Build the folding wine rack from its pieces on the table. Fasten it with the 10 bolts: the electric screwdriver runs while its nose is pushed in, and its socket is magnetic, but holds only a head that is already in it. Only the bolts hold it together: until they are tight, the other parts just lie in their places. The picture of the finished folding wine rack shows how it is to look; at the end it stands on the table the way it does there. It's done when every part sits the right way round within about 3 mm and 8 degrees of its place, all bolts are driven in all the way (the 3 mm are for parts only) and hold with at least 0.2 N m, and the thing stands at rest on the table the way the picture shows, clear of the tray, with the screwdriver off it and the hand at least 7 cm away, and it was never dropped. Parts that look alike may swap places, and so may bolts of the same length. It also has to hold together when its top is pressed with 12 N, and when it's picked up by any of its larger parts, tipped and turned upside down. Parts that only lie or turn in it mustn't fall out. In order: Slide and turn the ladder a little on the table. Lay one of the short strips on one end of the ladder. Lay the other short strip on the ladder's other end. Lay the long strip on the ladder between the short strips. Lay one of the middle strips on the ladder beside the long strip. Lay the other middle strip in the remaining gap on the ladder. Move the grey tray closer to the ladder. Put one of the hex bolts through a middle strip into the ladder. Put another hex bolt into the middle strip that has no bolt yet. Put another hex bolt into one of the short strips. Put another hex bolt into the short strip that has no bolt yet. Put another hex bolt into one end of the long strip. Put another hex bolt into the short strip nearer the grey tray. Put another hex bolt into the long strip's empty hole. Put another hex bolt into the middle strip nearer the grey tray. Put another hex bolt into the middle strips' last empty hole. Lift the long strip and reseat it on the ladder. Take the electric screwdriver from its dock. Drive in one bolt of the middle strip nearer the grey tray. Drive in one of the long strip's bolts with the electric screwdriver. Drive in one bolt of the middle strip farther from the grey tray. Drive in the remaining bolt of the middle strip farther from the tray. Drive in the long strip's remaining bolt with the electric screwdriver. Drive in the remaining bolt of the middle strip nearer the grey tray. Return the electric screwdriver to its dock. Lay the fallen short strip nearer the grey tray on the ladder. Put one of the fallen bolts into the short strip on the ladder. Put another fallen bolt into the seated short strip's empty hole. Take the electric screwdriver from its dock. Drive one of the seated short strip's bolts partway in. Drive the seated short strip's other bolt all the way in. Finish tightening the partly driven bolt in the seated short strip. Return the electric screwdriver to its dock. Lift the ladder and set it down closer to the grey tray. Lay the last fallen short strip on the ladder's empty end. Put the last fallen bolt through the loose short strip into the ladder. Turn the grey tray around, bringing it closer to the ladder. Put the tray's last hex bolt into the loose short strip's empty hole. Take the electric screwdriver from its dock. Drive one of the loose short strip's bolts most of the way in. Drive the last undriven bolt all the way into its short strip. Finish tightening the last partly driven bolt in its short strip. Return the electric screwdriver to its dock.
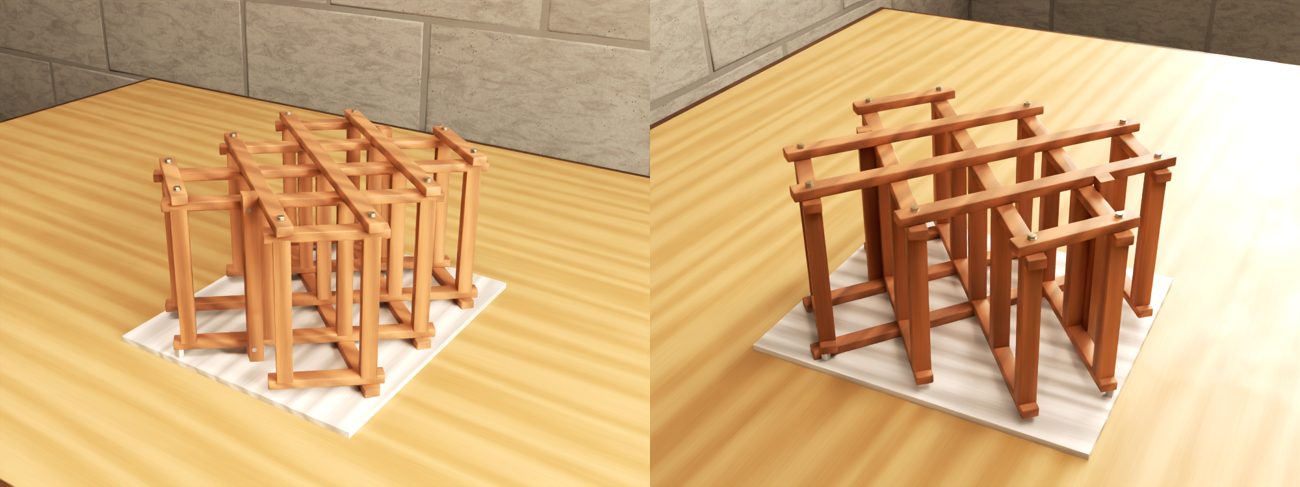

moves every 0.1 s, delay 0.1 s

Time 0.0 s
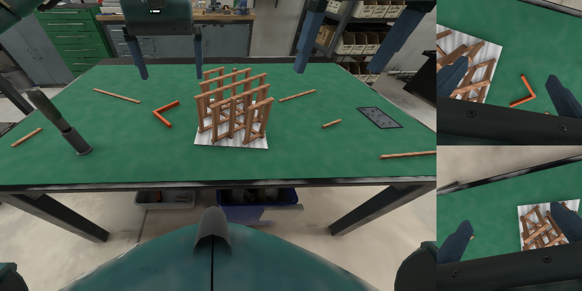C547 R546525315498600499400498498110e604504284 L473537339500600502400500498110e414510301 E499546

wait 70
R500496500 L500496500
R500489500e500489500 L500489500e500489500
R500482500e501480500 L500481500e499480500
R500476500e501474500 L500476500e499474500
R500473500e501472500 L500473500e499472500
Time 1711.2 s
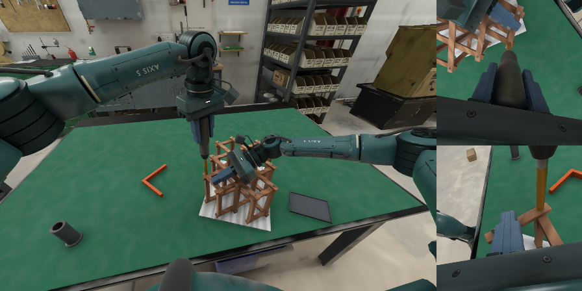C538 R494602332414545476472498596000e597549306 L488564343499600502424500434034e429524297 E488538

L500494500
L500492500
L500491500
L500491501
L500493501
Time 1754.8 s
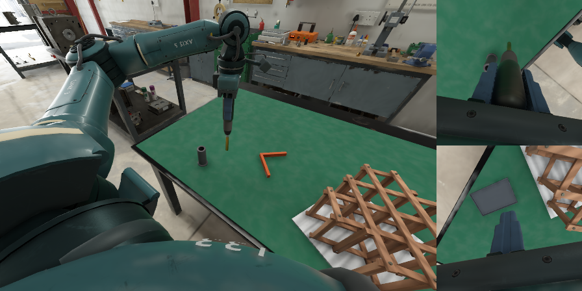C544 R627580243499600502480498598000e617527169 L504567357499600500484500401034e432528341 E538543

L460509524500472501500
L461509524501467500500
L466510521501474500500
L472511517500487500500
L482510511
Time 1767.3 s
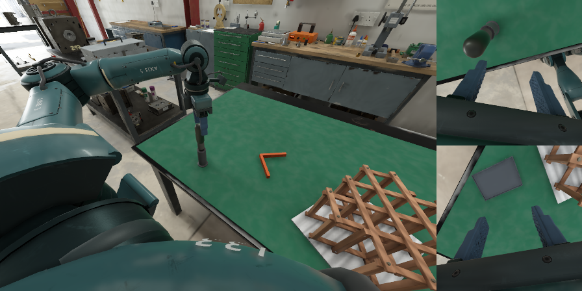C544 R643580238499600502480498598062e617528168 L483581358499600500537501407062e413535333 E538543

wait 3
E499500
E486500
E460501
E426502
E395503
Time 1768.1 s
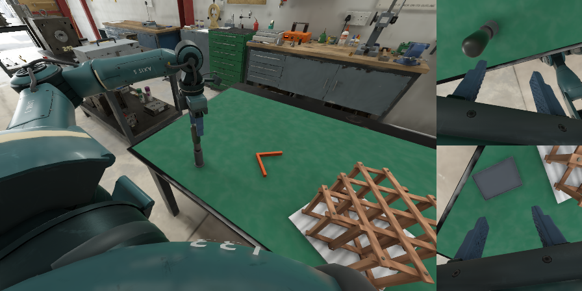C544 R642580246499600502475498597062e620528175 L477581357499600500542500409062e408535329 E535543

E374503
E369504
L500500500500500499500 E380503
E406503
E442501
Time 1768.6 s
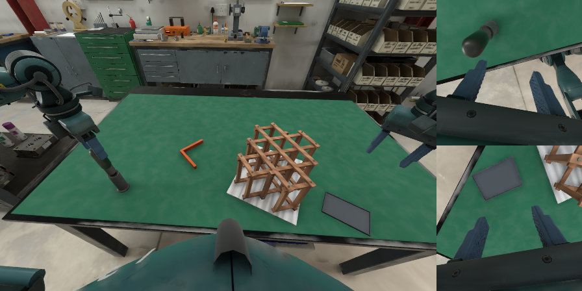C545 R605580326498600501424498564062e628528255 L406580322500600499586500450062e366535259 E500544

hold
hold
hold
hold
hold
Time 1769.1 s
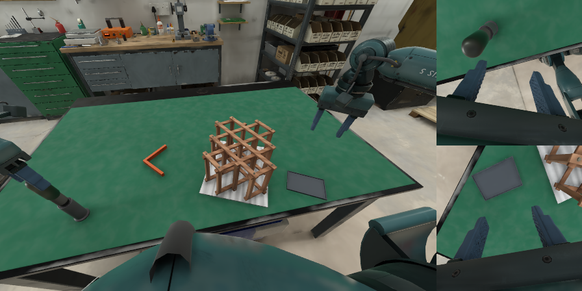C545 R583580346498600500412498548062e620528281 L389580302500600499595500468062e363535232 E488545

hold
hold
hold
hold
hold
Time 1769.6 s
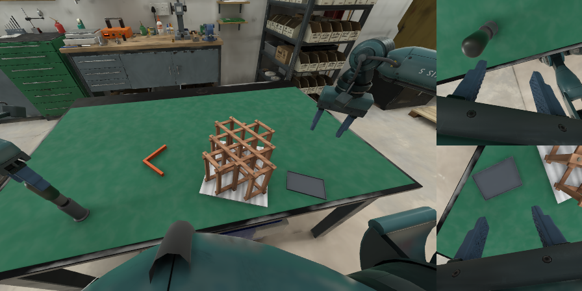C545 R583580346498600500412498548062e620528281 L389580302500600499595500468062e363535232 E488545

hold
hold
hold
hold
hold
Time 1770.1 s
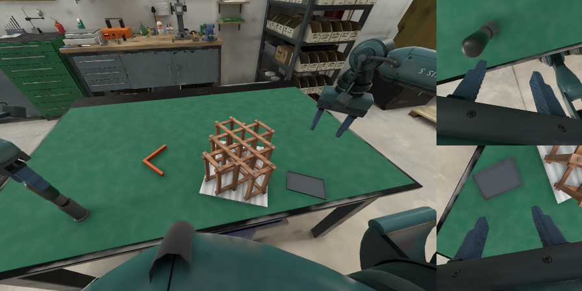C545 R583580346498600500412498548062e620528281 L389580302500600499595500468062e363535232 E488545

done
